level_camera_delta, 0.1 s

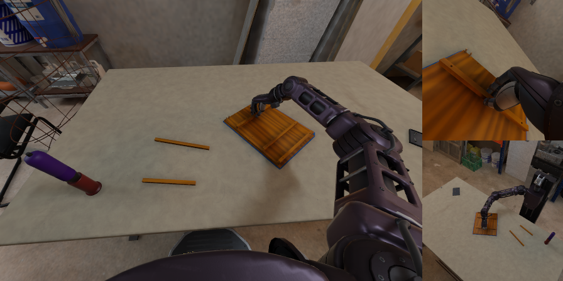R 202 455 504, -5 100 -4, -66 -1 75, 7, tips 12 27 105, 18 46 106, 3 47 105, -10 46 102, -24 42 91. Base. Head -4 53. Camera 484, 0 79 61, 100 0 0

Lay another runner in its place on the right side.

R500501500500500500493t500505498i500496499m500499499r500500500l500500500 B500500500
